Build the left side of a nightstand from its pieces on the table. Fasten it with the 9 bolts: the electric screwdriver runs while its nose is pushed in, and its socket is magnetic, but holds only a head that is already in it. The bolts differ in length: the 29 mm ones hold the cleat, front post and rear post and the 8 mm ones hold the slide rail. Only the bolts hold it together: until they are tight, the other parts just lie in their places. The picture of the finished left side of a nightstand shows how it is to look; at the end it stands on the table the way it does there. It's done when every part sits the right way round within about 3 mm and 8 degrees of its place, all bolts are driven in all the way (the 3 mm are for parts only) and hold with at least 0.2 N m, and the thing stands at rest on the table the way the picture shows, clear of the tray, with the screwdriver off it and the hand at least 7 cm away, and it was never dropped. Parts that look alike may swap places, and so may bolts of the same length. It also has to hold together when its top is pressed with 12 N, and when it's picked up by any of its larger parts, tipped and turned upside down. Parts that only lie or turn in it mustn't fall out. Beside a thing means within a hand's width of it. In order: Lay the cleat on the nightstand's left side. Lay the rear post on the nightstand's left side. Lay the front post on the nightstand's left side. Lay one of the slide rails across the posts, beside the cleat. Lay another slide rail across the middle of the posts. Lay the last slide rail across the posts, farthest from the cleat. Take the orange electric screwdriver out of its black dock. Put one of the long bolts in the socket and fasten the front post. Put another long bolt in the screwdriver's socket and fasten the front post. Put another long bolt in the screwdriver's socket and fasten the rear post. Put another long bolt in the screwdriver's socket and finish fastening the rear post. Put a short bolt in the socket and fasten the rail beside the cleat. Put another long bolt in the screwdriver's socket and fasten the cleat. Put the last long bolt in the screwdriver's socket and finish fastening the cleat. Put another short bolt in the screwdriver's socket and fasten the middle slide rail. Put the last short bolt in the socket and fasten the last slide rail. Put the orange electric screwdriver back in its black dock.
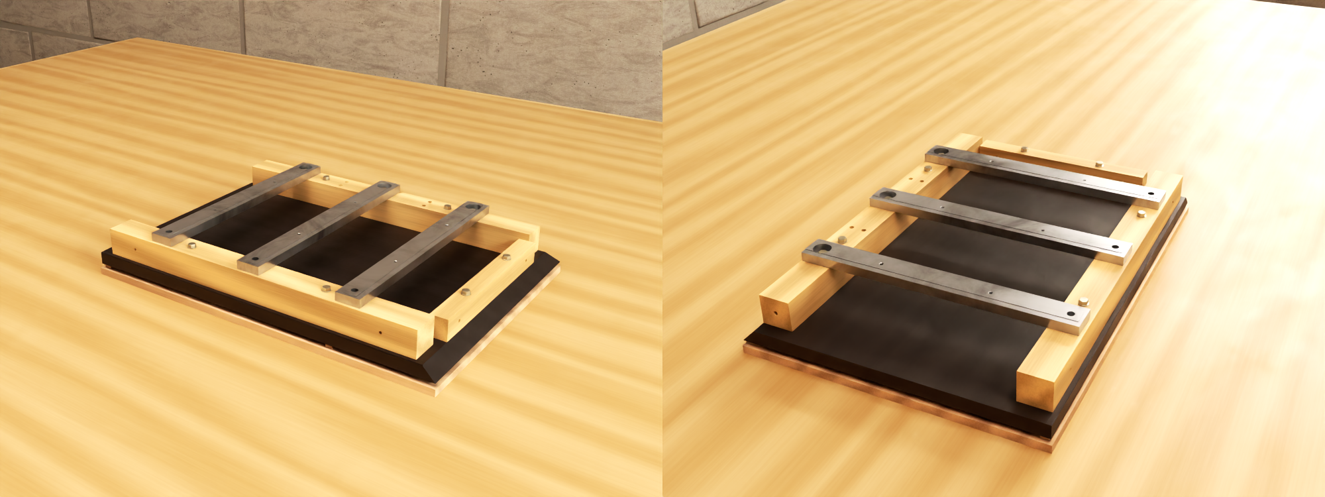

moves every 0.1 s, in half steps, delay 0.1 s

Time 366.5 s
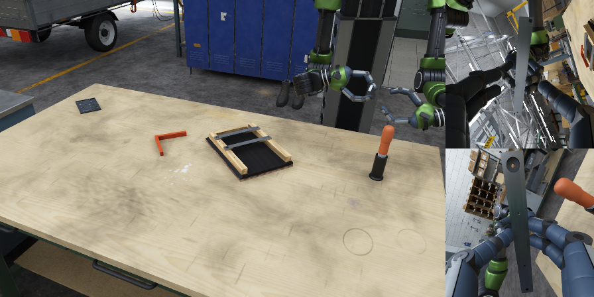C533 R624628537579520442456584469014t500486643i512517646m488517646e607647642 L641635535418474551454583468047t500533645i512469647m488469647e709642597

R470508502510506504500
R455514500517512508500
R441518500523516511500
R431522499527518513500
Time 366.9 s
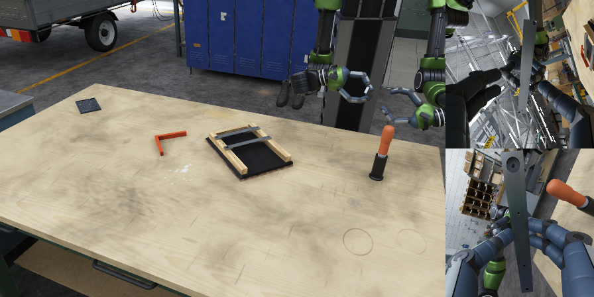C533 R619629537576526440453585476014t500486643i512517646m488517646e607647642 L641635535418474551454583468047t500533645i512469647m488469647e709642597

R425524499531518514500
R422524496533520513500
R422526496533520513500
R422526496531520514500
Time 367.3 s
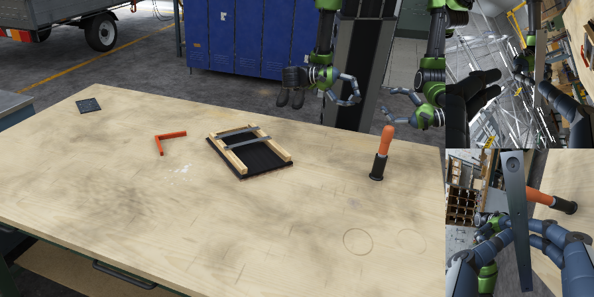C533 R607634536567541439445583495014t500486643i512516646m488517646e606647639 L641635535418474551454583468047t500533645i512469647m488469647e709642597

R422526496533520515500
R422526496533520515500
R421526497533522515500
R419524496531520514500
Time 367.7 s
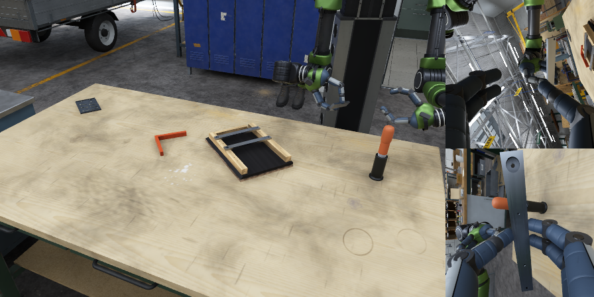C533 R594639535557557440439578516014t500485644i512516646m488517646e603648635 L641635535418474551454583468047t500533645i512469647m488469647e709642597

R419524496531520514500
R421524495533520515500
R422524493533520515500
R422524493533522515500m500482492
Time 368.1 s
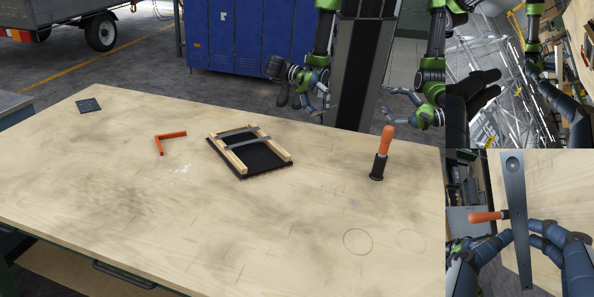C533 R581644534546571446436568536014t500485644i512516646m488517646e598647630 L641635535418474551454583468047t500533645i512469647m488469647e709642597

R421524495531522514500
R421524495531520514500
R419524493531520514500
R419522493533520515500
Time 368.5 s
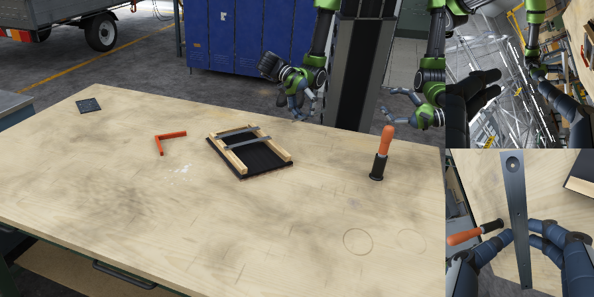C533 R568648533534583455437556554014t500485644i512516646m488516646e592646624 L641635535418474551454583468047t500533645i512469647m488469647e709642597

R421524495533520515500i500484494
R421524495533520515500
R422524496533520515500
R422526496533520515500
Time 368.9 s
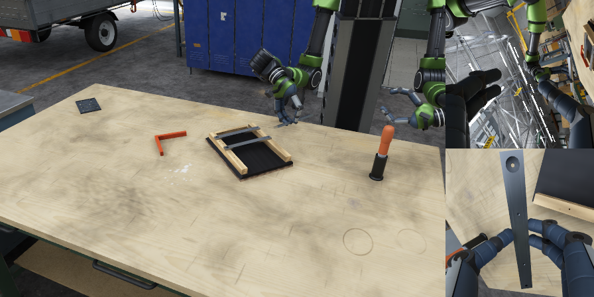C533 R555653532523592468440539569014t500485644i512516646m488516646e586644618 L641636535418474551454583468047t500533645i512469647m488469647e709642597

R424526495533520515500
R422526493530520515500
R424526492530520515500
R424526492530520515500
